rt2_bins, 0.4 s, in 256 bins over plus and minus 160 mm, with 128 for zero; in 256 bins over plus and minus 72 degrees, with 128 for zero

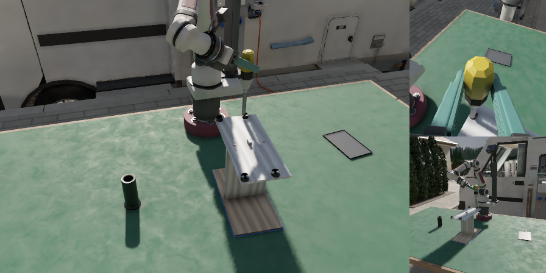R 274 40 357, -31 80 -52, 93 36 -1, 33. Camera 1079 -308 745, -78 22 -58, 27 96 0

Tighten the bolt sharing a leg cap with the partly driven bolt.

0 128 128 128 128 128 130 255
